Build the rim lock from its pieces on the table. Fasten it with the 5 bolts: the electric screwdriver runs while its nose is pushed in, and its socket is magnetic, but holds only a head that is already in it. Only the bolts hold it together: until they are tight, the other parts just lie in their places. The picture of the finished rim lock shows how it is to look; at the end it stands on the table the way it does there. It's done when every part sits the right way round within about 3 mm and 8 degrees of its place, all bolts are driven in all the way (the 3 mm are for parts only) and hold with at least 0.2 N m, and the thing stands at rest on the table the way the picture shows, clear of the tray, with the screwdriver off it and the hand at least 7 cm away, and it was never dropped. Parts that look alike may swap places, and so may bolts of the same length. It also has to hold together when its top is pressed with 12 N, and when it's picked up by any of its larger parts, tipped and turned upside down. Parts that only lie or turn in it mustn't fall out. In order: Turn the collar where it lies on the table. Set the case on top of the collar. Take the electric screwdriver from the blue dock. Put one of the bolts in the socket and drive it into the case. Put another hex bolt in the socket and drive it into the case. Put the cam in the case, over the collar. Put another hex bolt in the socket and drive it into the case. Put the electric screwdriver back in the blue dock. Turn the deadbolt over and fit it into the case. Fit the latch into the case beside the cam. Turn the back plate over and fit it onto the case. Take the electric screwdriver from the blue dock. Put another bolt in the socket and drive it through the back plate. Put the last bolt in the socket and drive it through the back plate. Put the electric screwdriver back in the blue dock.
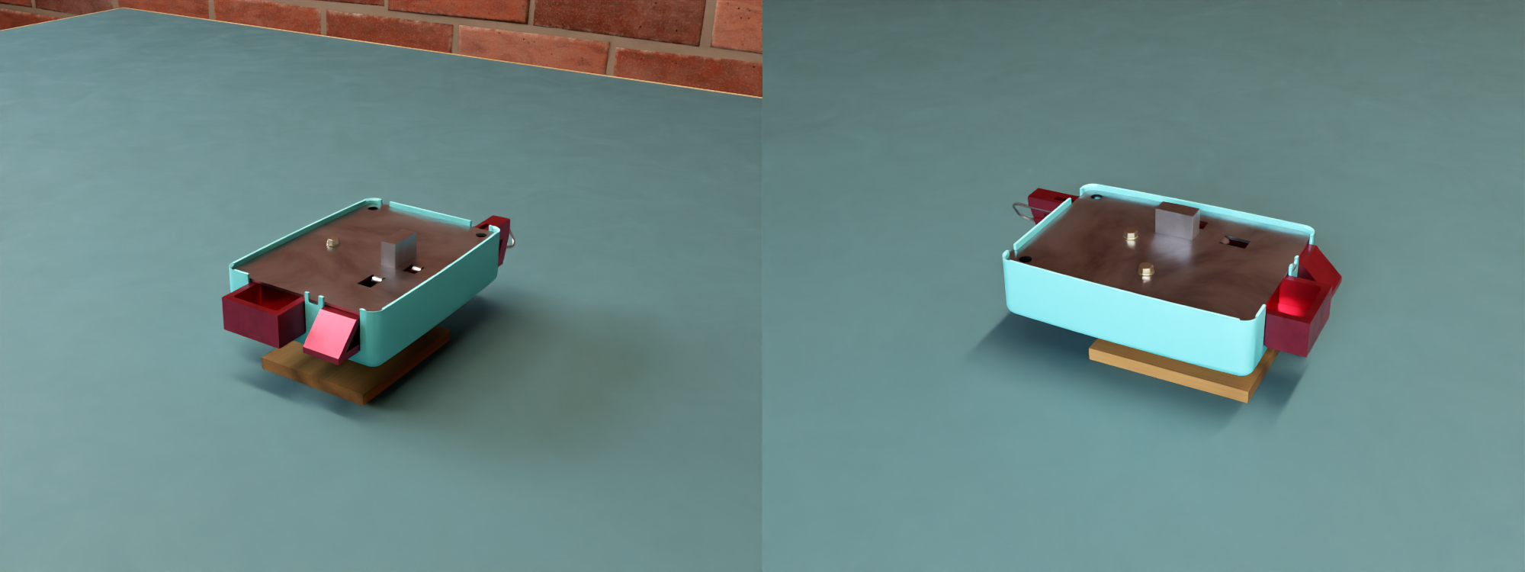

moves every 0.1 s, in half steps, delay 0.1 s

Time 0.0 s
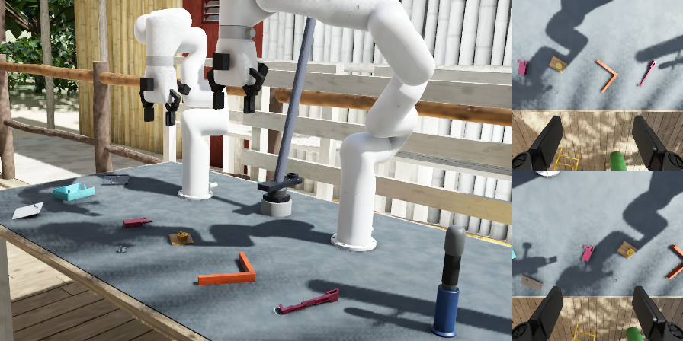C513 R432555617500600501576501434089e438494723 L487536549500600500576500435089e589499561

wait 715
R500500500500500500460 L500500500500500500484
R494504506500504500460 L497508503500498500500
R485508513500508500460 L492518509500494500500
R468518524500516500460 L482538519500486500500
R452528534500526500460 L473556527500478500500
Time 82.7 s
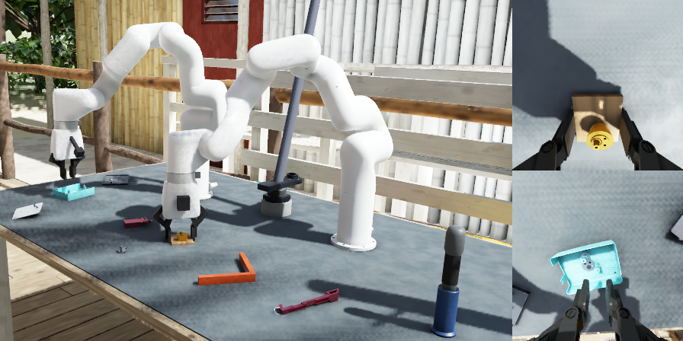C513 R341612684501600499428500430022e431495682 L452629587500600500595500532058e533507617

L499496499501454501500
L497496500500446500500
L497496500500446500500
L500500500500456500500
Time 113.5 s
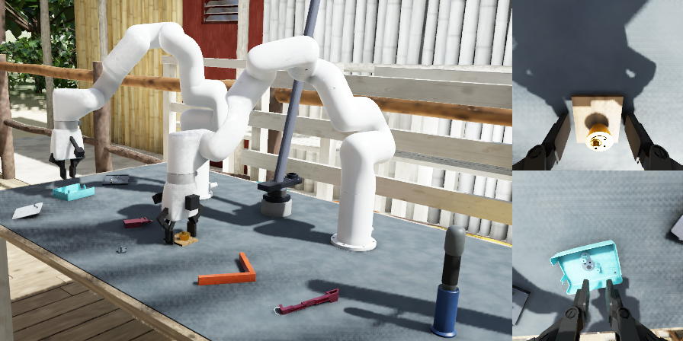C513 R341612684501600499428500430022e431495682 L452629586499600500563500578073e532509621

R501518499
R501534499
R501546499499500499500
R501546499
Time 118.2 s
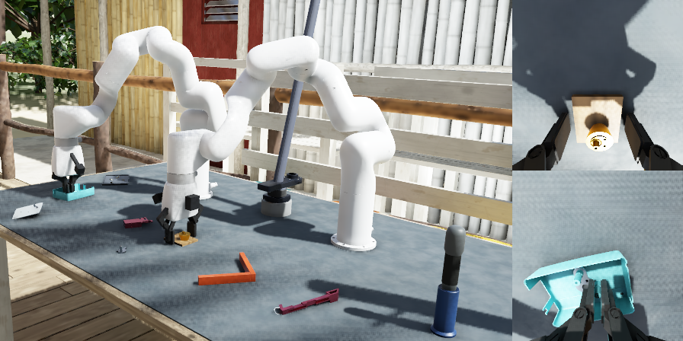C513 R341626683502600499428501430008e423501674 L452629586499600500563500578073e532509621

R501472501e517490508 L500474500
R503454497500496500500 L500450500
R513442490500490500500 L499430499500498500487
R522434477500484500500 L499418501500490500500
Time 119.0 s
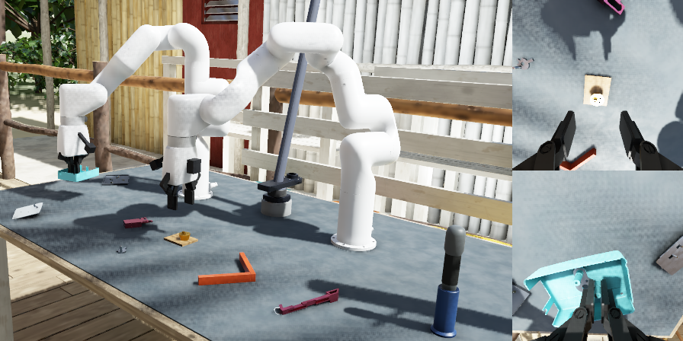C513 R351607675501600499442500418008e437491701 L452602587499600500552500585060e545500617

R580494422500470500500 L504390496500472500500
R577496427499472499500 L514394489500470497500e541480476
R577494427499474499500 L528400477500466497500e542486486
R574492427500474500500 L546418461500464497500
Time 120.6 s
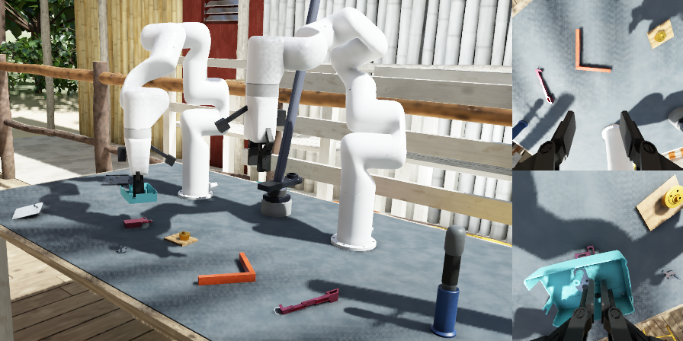C513 R422605607501600501525501403008e443490696 L508566542499600500463500593060e568501632

R577498424500472500500 L586498433501472499500
R574498424500472500500 L587500434500472500500e484494485
R577498427500474500500 L583502439499474499500
R576498432500474500500 L586502438499474499500e484490476
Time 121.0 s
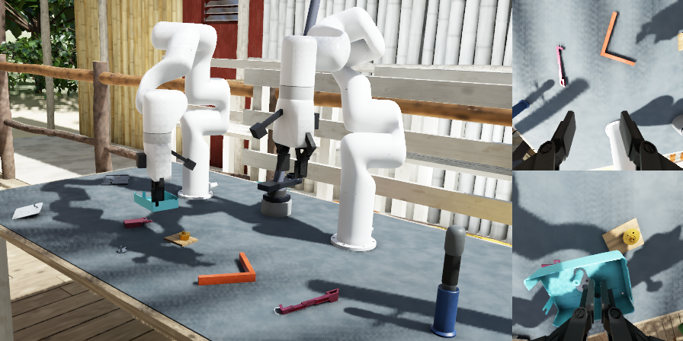C513 R437605593501600502542502409008e449492686 L525566530499600500447500585060e565500630

R569498433499476501500 L587498434499472499500
R558498444500480500500 L590498431500472500500e487482459
R539498463499486499500e525512474 L583500436500474500500
R521498479499492499500 L583502436499472499500
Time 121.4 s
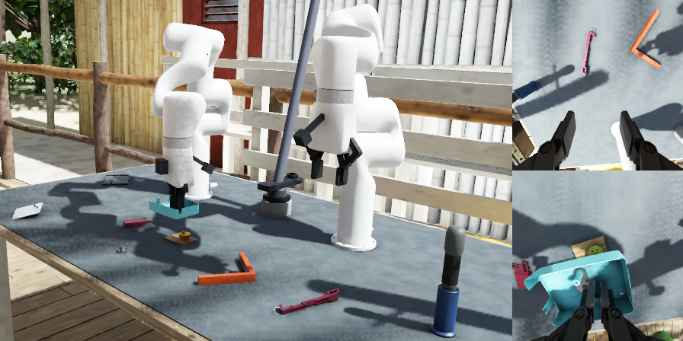C513 R451604580500600502557502418008e457495675 L544566516499600500431499572060e562497622

L584498431499472499500e483484444
L583500433499474499500
L581500431499474499500
L581502431499474499500
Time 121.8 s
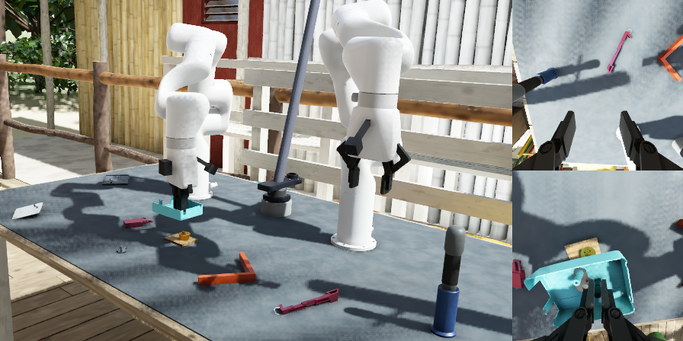C513 R453604578501600502559501419008e459496673 L563566501500600500417500556060e560493610

R500498500 L583502433499474499500
L583500436499474499500
L583498436499474499500
L582502437500472500500
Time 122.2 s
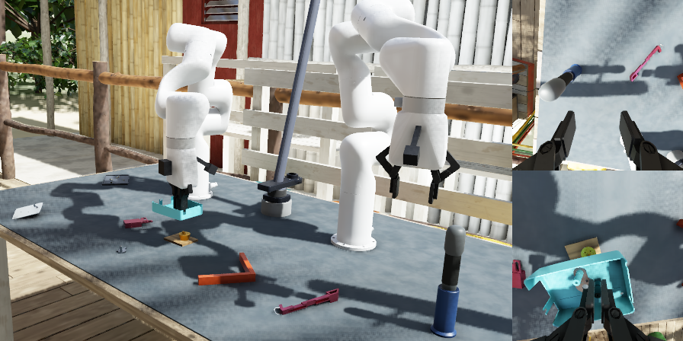C513 R453604578501600502559501419008e459496673 L584566485500600500407500536060e567490590

L572508444500474500500
L555514456499478499500
L527526479499486499500
L503524494499494499500
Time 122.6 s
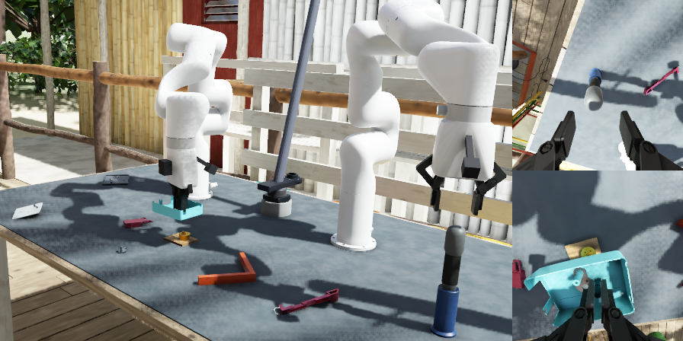C513 R453604578501600502559501419008e459496673 L595569476500600500402500521060e575491581

hold
hold
hold
L500502500500500500500
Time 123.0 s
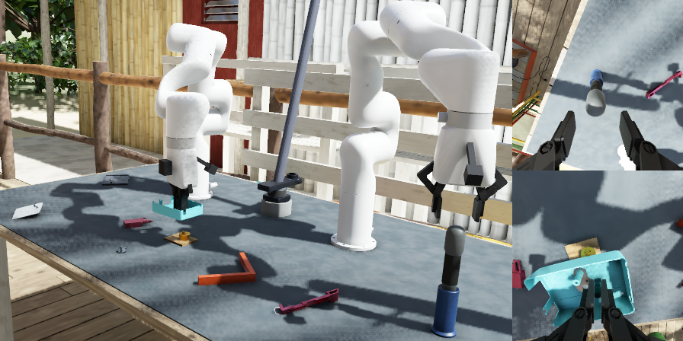C513 R453604578501600502559501419008e459496673 L596571476500600500402500519060e576491580

L500500500
hold
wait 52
R501502501
R506512506
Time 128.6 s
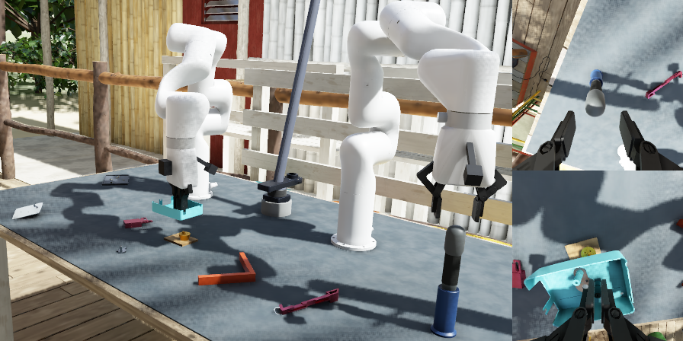C513 R453604578501600502559501419008e459496673 L595571476500600500402500519060e576491580

R513526513
R523542517
R526548517
R517544511499500499500
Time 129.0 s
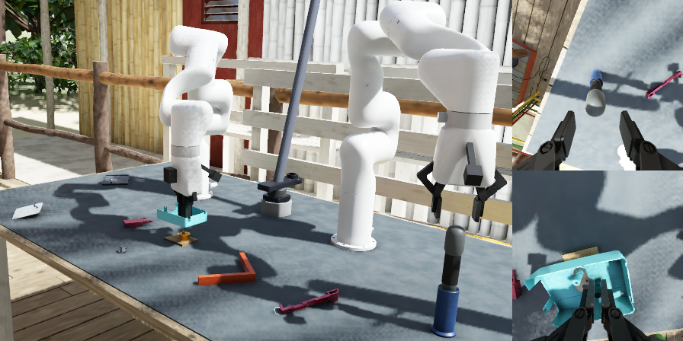C513 R457613581501600502559501419008e460497672 L596571476500600500402500519060e576491580

R506530503
R497516500
R501506501
hold
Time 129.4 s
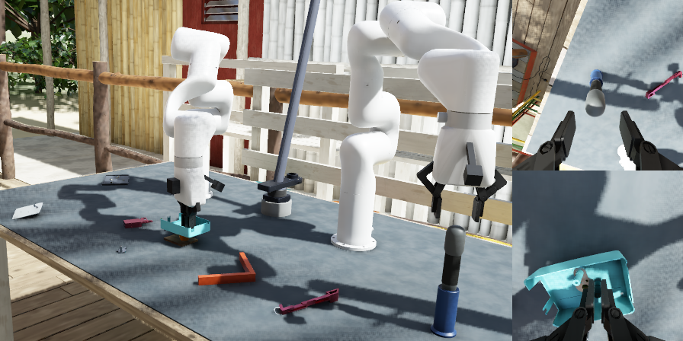C513 R458618582501600501559500419008e461498670 L596571476500600500402500519060e576491580

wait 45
R500502500
R499506499501500501500
R500510500
R500508500
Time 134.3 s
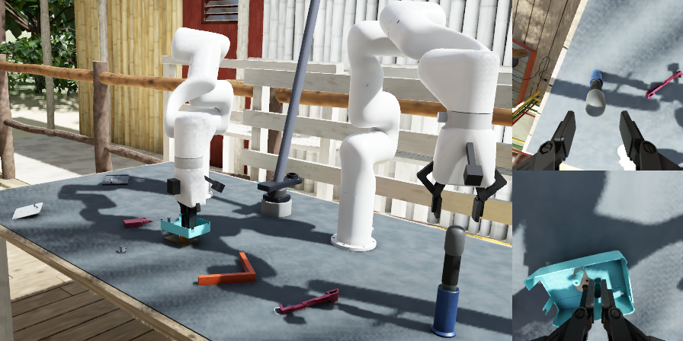C513 R458618582501600502559501419008e462499669 L596571476500600500402500519060e576491580

hold
R500498500
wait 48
R497500500
hold
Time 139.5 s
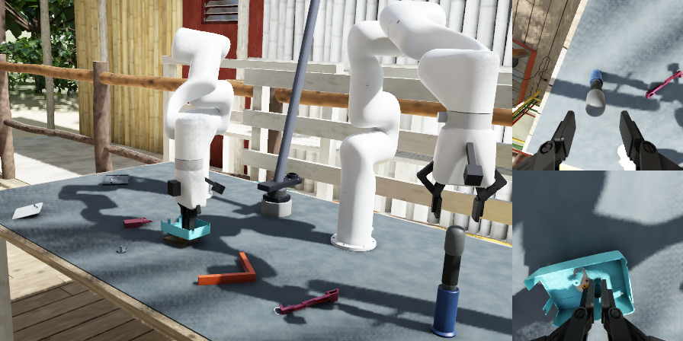C513 R458619582501600502559501419008e462499669 L596571476500600500402500519060e576491580

R499502499499500499500
R501500499
R501500501
R501498501
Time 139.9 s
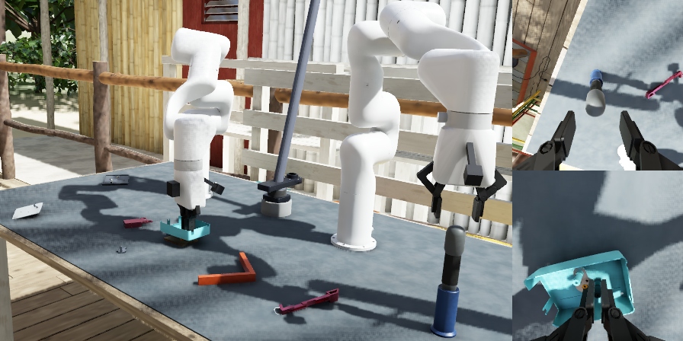C513 R458619581502600501559500419008e462499669 L596571476500600500402500519060e576491580

R500498503
R499496501
hold
R499498499
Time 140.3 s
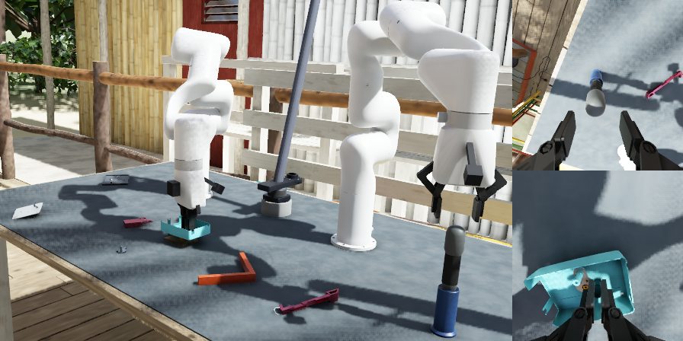C513 R458619582502600501559500419008e461499669 L596571476500600500402500519060e576491580

hold
R500498497
hold
R500500500
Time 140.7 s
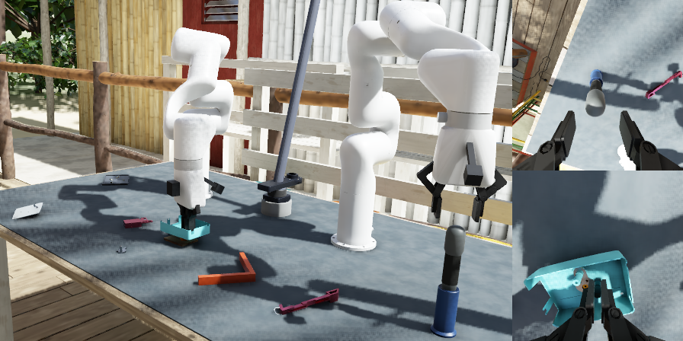C513 R458619582502600501559500419008e461499669 L595571476500600500402500519060e576491580

hold
hold
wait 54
R500500500501500501500
R501502499504500504500
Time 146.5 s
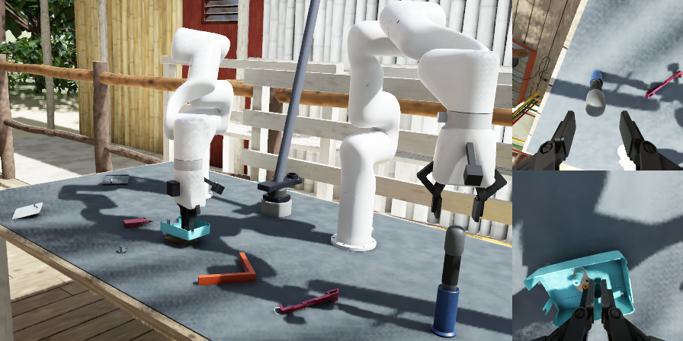C513 R458619582501600501559500419008e462499669 L596571476500600500402500519060e576491580

R503504500504500507500
R503504500506500508500
R501504499504500507500
R503502497503500503500
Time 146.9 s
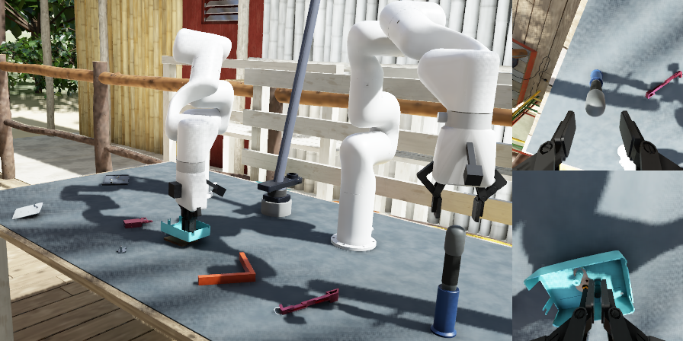C513 R458620582497600504558505419008e463500667 L595571476500600500402500519060e576491580

hold
R500502500
R501502501
R503502500
hold
R500502500
hold
R499502501
hold
R497502503499500499500
